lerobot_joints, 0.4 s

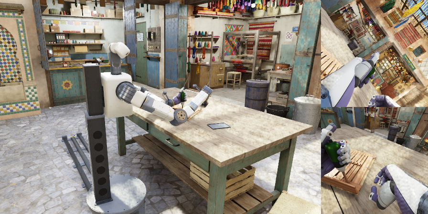R joints 57 16 -29 68 69 -81 1, 661 -62 112, -29 41 -87, 82 57 0, 1, tips 17 35 106, 18 59 108, 6 43 74, -10 40 66, -21 39 60. L joints 65 27 -93 103 138 82 12, 638 21 200, 77 -59 22, -58 -80 -14, 0, tips 68 -94 79, 21 -46 88, 5 -39 82, -11 -36 77, -29 -45 78. Torso joints 578. Base. Camera -282 -1467 609, 39 88 -28, 91 -41 -1
{"right_j1.pos": 57.2, "right_j2.pos": 16.1, "right_j3.pos": -29.2, "right_j4.pos": 68.1, "right_j5.pos": 69.0, "right_j6.pos": -80.9, "right_j7.pos": 1.4, "right_grip.pos": 2, "right_thumb_x.pos": 17.4, "right_thumb_y.pos": 34.7, "right_thumb_z.pos": 106.2, "right_index_x.pos": 18.2, "right_index_y.pos": 59.2, "right_index_z.pos": 107.6, "right_middle_x.pos": 6.3, "right_middle_y.pos": 43.1, "right_middle_z.pos": 73.6, "right_ring_x.pos": -9.6, "right_ring_y.pos": 40.0, "right_ring_z.pos": 65.7, "right_little_x.pos": -21.4, "right_little_y.pos": 39.5, "right_little_z.pos": 59.6, "left_j1.pos": 64.6, "left_j2.pos": 26.5, "left_j3.pos": -92.8, "left_j4.pos": 102.9, "left_j5.pos": 138.2, "left_j6.pos": 82.3, "left_j7.pos": 12.2, "left_grip.pos": 0, "left_thumb_x.pos": 68.4, "left_thumb_y.pos": -94.0, "left_thumb_z.pos": 78.7, "left_index_x.pos": 21.4, "left_index_y.pos": -45.6, "left_index_z.pos": 87.9, "left_middle_x.pos": 5.0, "left_middle_y.pos": -39.2, "left_middle_z.pos": 81.7, "left_ring_x.pos": -10.7, "left_ring_y.pos": -35.9, "left_ring_z.pos": 77.4, "left_little_x.pos": -28.5, "left_little_y.pos": -45.3, "left_little_z.pos": 78.3, "t1.pos": 577.8, "forward.pos": 0.0, "left.pos": 0.0, "turn_left.pos": 0.0}

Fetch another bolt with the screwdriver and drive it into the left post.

{"right_j1.pos": 57.1, "right_j2.pos": 16.1, "right_j3.pos": -29.2, "right_j4.pos": 68.2, "right_j5.pos": 69.0, "right_j6.pos": -80.9, "right_j7.pos": 1.5, "right_grip.pos": 1, "right_thumb_x.pos": 17.5, "right_thumb_y.pos": 35.4, "right_thumb_z.pos": 106.3, "right_index_x.pos": 18.1, "right_index_y.pos": 59.1, "right_index_z.pos": 107.5, "right_middle_x.pos": 6.2, "right_middle_y.pos": 43.2, "right_middle_z.pos": 73.8, "right_ring_x.pos": -9.6, "right_ring_y.pos": 40.0, "right_ring_z.pos": 65.8, "right_little_x.pos": -21.4, "right_little_y.pos": 39.5, "right_little_z.pos": 59.7, "left_j1.pos": 65.1, "left_j2.pos": 26.9, "left_j3.pos": -92.1, "left_j4.pos": 104.0, "left_j5.pos": 139.2, "left_j6.pos": 82.3, "left_j7.pos": 11.0, "left_grip.pos": 0, "left_thumb_x.pos": 64.0, "left_thumb_y.pos": -95.0, "left_thumb_z.pos": 80.2, "left_index_x.pos": 21.5, "left_index_y.pos": -44.9, "left_index_z.pos": 83.5, "left_middle_x.pos": 5.0, "left_middle_y.pos": -39.7, "left_middle_z.pos": 76.2, "left_ring_x.pos": -10.7, "left_ring_y.pos": -36.4, "left_ring_z.pos": 72.9, "left_little_x.pos": -28.6, "left_little_y.pos": -44.9, "left_little_z.pos": 76.5, "t1.pos": 578.0, "forward.pos": 0.0, "left.pos": 0.1, "turn_left.pos": 0.0}
